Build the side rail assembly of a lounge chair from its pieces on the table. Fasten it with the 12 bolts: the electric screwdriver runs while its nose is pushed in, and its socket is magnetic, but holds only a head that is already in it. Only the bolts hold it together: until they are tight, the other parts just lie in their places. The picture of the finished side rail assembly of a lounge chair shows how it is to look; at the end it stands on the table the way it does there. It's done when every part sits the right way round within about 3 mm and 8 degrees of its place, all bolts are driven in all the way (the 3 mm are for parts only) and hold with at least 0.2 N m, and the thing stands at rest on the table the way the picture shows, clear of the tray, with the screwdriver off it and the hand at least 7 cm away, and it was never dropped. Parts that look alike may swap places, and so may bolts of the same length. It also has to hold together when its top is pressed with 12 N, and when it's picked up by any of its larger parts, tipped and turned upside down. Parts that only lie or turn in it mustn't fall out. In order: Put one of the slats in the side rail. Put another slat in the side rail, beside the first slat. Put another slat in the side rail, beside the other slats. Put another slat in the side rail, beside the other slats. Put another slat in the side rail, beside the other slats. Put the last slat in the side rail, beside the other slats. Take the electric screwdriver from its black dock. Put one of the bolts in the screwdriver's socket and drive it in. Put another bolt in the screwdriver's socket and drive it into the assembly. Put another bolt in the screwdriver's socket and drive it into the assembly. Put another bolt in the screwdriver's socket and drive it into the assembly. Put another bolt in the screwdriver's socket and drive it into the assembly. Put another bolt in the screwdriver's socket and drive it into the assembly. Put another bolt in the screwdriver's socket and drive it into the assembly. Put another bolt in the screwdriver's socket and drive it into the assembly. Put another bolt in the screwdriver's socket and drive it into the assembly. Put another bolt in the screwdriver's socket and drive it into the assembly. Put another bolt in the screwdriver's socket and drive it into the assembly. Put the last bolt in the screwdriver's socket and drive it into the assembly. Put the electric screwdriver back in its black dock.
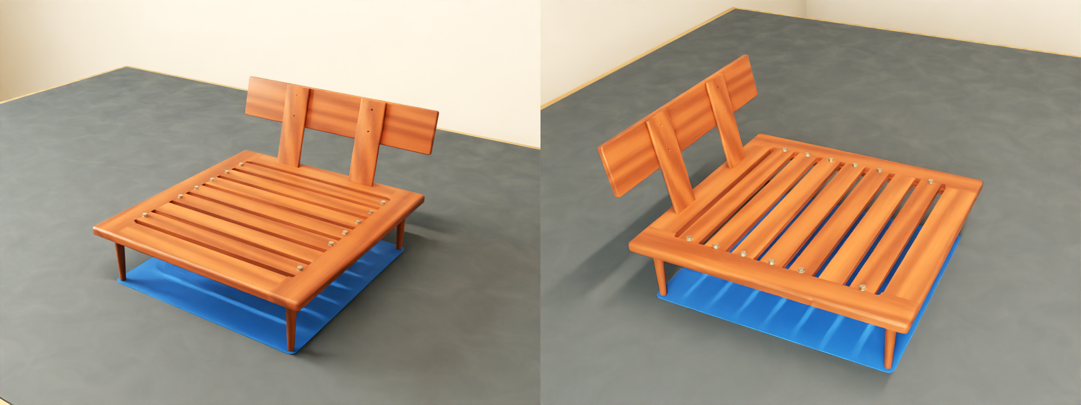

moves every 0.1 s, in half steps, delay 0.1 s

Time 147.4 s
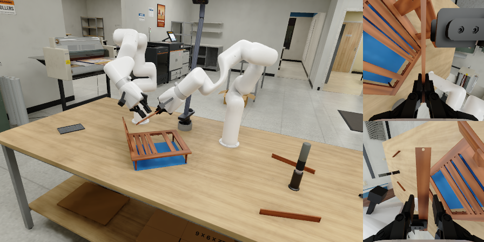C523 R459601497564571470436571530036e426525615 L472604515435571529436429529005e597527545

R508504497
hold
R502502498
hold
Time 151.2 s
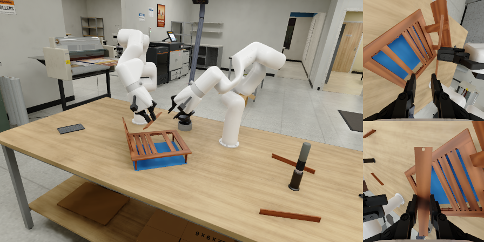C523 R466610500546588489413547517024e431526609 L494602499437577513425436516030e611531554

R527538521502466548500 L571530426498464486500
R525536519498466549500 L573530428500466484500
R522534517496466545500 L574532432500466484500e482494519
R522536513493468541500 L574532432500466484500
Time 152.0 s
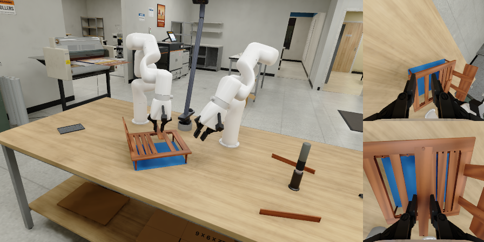C523 R474627506490599492404488473024e441528603 L525616469456589486416454472030e603529563

R500536500495494509500 L568532434506464485500
R496530497499498504500 L570532436506464485500
R500524500 L570528436506466487500
R498518498 L574530434508466487500
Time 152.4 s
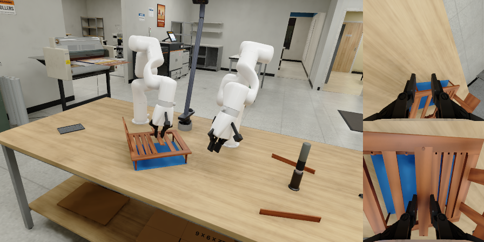C523 R474635506484598489407482469024e445529601 L541623455471594481422465448030e593526558

R500508498 L574528434509466489500
R500506500 L574532436509464489500
L572532436509466489500
L570532434511466490500
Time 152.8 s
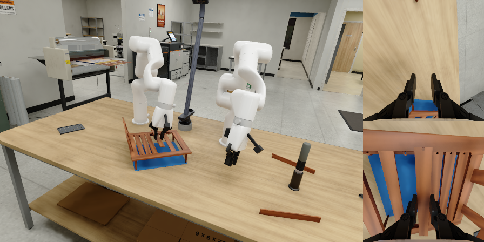C523 R474637506484598489407482469024e446530600 L557630441483597482436475427030e583525547

L572530432511464490500
L574530432513464492500
L574532434513466492500
L572528436511468494500
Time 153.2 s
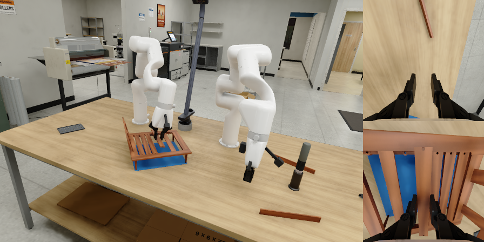C523 R474637506484598489407482469024e446530600 L573637426494599488457487411030e572529530

L561526441511470494500e468544424
L559530446509470495500
L543538458510476497500
L540538468508480499500
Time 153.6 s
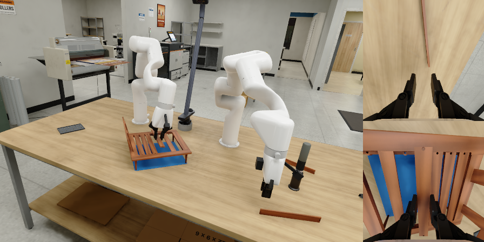C523 R474637506484598489407482469024e446530600 L586643413499600496478496403030e566538513

L525534478504488499500
L516528486502494500500
L509524493500496500500
L505514495
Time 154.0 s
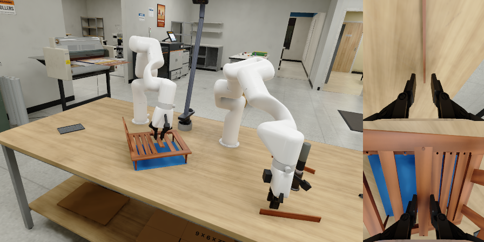C523 R474637506484598489407482469024e446530600 L591651409499600500486500401030e566546503

L500510498
hold
hold
hold
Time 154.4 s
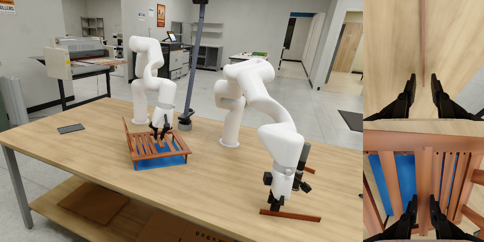C523 R474637506484598489407482469024e446530600 L592652409500600500487500401030e566547502

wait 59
L500502500
R498506500 L500506500
R498514500 L500514500
R498520502 L500524500
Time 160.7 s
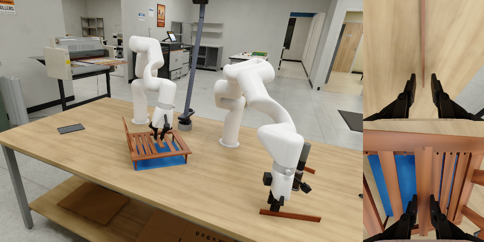C523 R474637506484598489407482469024e446530600 L592653409500600499487499401030e565547502

R498520502 L498532500
R498518500 L498530500
R498514500 L500524500
R499508504 L500518500
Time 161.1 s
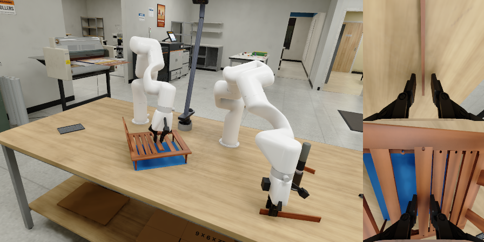C523 R474642506484598489407482469024e447531598 L592659409500600500487500401030e565549500

L498512500500500500500
R498502502 L498506498
R498504502502500500500 L500506500
R498504502
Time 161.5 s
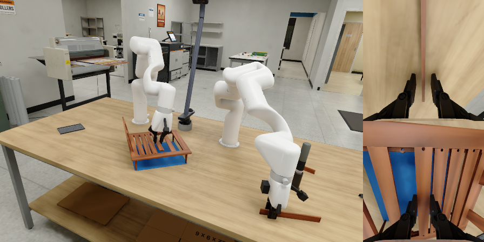C523 R473642506484598489407482469024e447531598 L591662409500600500487500401030e565551499

R500506502504500501500
R500508500504500503500
R498506500504500501500
R498506500
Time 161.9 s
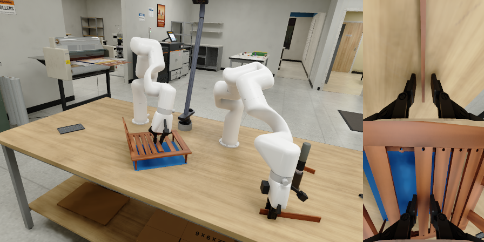C523 R473643506483598492407482469024e449531597 L591662409500600500487500401030e565551498

R500504502502500502500
R502502502502500502500
hold
R500500502
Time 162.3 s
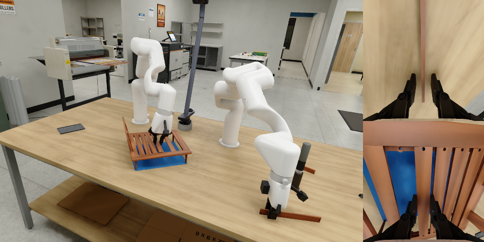C523 R473644506483598493407482469024e449532596 L591662409500600500487500401030e565551499

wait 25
R500500502500500500514 L500500500500500500470
R500500502500500500512
hold
hold
hold
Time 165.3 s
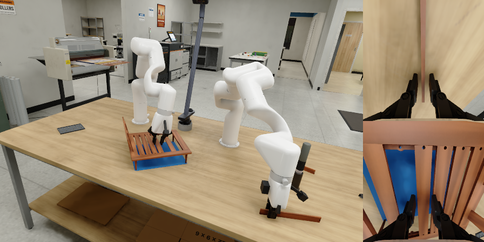C523 R473644507483598494407482469036e449532596 L591662409500600500487500401018e565551499

hold
hold
hold
hold
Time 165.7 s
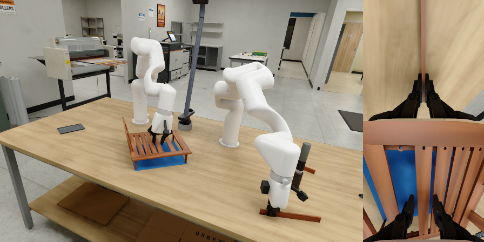C523 R473644507483598493407482469036e449532596 L591662409500600500487500401005e565551499

hold
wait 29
R500496500 L500498500
R502492500 L500492500
R502482502 L500484500
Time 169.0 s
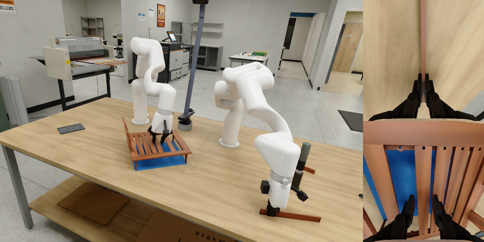C523 R473644507483598493407482469036e449532596 L591662409500600500487500401005e565551499

R503476504 L500476500
R500468500502502498500 L496468503
R498462498503506494500 L493460505500504500500
R493454495503508490500 L485456512498508500500
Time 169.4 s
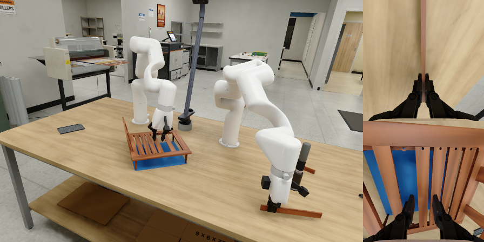C523 R474638507484599494406483470036e447531598 L591656409500600499487499401005e565548501

R491450493504510487500 L477454521496512501500
R485452490506514483500 L464454531492516501500
R476456489505518479500 L455458542492522501500
R472456488505520475500 L446460550490526503500
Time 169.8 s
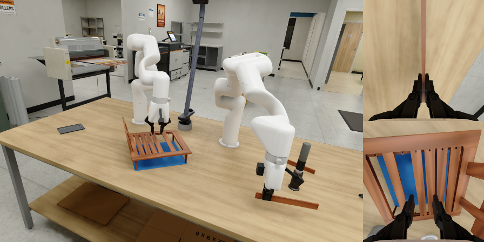C523 R471628505495600498403495478036e443529601 L585646415499600495476495403005e565541509

R468454490504520473500 L437460557488530504500
R464456491504522471500 L433464559489532506500
R466456486502522471500 L431468560489534506500
R466458486502522471500 L432468564489534508500
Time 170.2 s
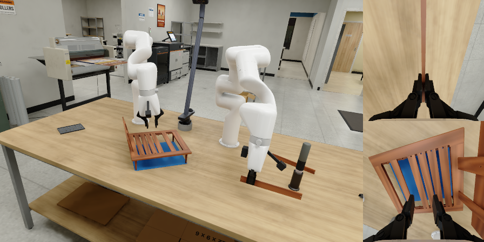C523 R464618503515599500401515494036e437527603 L571638427493599487455486412005e570530526

R470456486500520472500 L432468564489532508500
R468456488500520472500 L434468565489532510500
R470454488498520472500 L432468568491534509500
R466456490498522472500 L432468566491534511500
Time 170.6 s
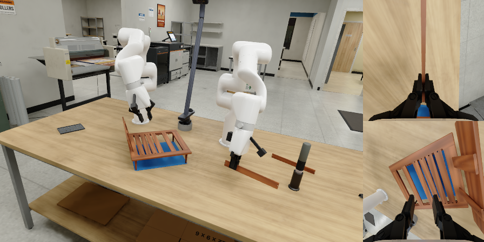C523 R457608500535594496407535509036e433526606 L556631441484597481435475428005e580525543

R466456488496522472500 L432468562491534511500
R464456487494522473500 L434468561491534511500
R468458486492520473500 L436466561493534511500
R474462485493520475500 L436468561494532513500
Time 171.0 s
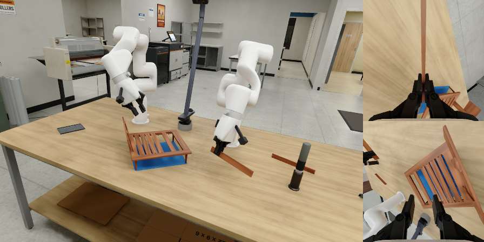C523 R450598497552584486419554522036e429526610 L541624455471594480422465449005e591525556

R476468487493518477500 L433468559494532515500e550514528
R488478485493514481500 L432468562496534513500
R494490485494512485500 L430464562496534513500
R506500487496508488500 L428466564498534514500
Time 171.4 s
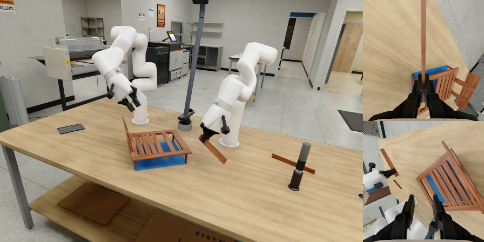C523 R446592494562574474432567529036e427525612 L527616468458590485415455471005e601528563

R511508489497506492500 L430466562498534514500
R513514490497504496500 L432464562500534516500
R517518492 L432462566500534516500
R515514492 L432462566500534516500e529510476
